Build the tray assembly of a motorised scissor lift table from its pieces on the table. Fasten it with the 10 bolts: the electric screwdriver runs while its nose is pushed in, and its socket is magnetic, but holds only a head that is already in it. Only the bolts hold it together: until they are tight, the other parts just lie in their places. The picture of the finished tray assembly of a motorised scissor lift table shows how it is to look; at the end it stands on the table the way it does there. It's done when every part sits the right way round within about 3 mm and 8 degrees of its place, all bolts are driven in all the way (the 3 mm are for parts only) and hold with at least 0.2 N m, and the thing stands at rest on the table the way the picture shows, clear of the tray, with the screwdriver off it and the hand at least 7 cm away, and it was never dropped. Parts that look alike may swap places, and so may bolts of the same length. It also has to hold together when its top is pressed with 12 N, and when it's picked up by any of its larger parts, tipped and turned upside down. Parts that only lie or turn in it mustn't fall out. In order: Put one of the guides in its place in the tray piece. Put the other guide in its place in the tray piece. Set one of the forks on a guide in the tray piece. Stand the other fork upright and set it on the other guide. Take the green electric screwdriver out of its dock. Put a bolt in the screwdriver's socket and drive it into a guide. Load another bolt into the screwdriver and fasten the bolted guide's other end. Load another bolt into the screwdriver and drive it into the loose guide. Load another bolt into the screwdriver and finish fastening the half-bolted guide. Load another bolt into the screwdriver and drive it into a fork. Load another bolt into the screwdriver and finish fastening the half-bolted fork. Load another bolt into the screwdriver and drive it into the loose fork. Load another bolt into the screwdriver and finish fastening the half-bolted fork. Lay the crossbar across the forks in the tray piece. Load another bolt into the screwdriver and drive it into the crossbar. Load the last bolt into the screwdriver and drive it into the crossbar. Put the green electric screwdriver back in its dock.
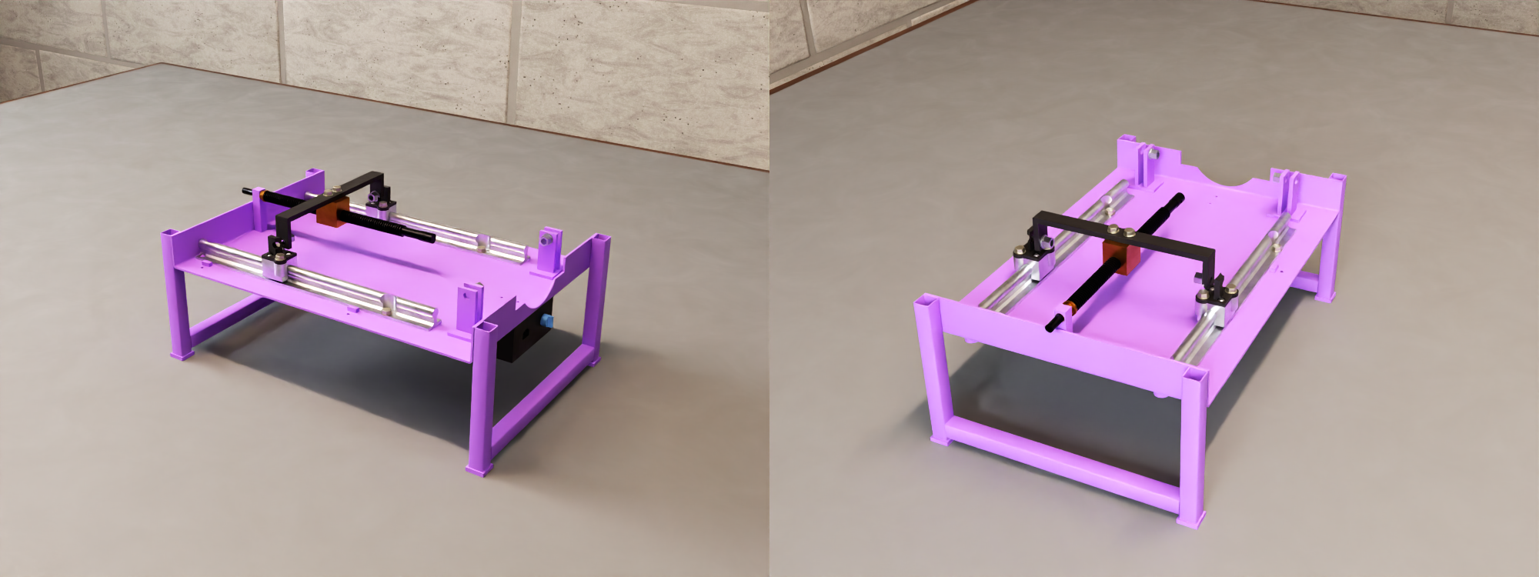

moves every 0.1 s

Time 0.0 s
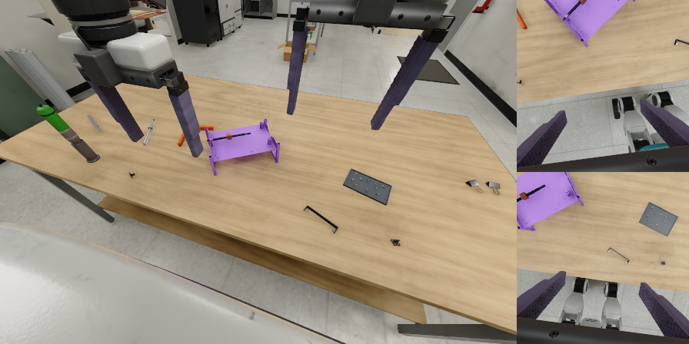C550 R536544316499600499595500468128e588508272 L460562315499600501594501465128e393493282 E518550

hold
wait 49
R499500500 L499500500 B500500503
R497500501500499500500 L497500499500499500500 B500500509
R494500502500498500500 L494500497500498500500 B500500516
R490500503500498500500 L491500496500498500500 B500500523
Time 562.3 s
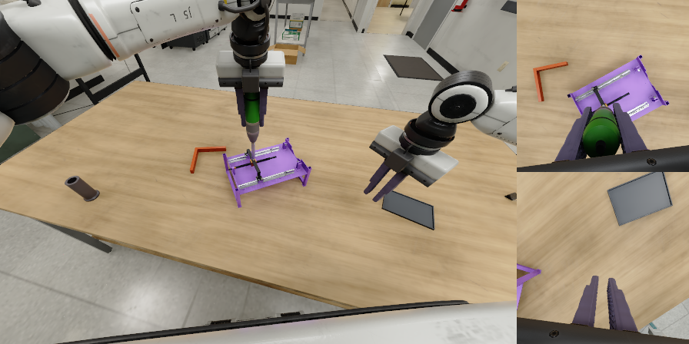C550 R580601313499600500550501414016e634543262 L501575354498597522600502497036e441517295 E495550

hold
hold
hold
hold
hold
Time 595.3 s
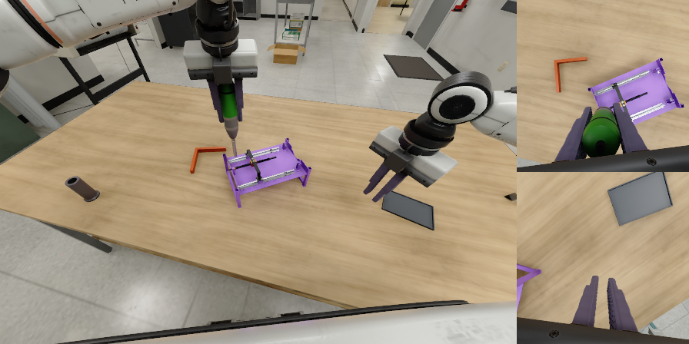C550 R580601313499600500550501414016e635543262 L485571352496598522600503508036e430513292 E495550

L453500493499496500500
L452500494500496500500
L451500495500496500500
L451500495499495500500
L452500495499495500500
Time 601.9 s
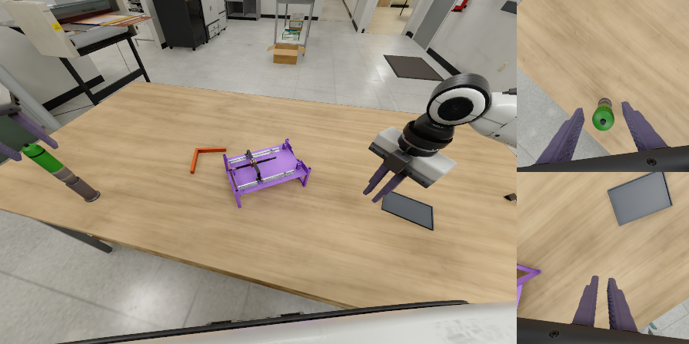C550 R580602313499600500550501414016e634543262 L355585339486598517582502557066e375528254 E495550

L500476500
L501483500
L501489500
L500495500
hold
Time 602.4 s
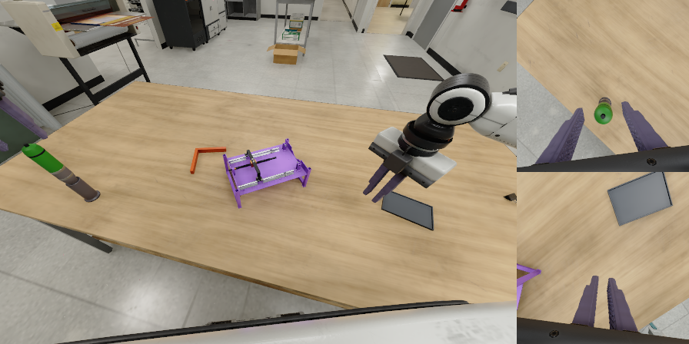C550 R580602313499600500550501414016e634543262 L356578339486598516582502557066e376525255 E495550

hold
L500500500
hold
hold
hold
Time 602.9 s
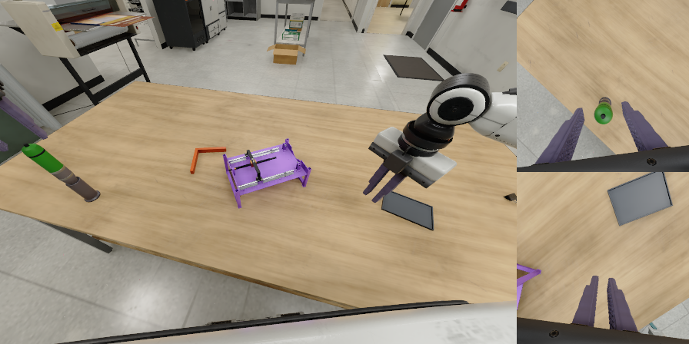C550 R580602313499600500550501414016e634543262 L356578339486598516582502557066e376525255 E495550

hold
hold
hold
hold
hold
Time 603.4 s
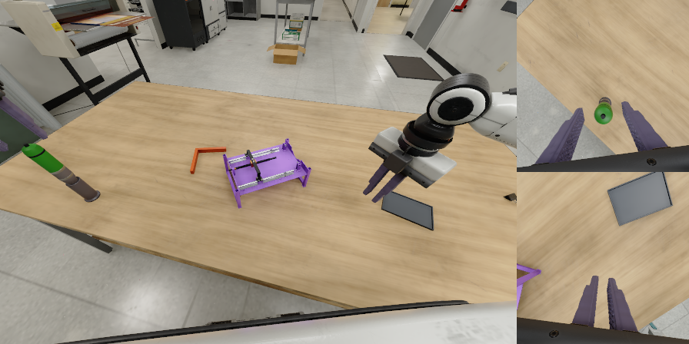C550 R580602313499600500550501414016e634543262 L356578339486598516582502557066e376525255 E495550

done
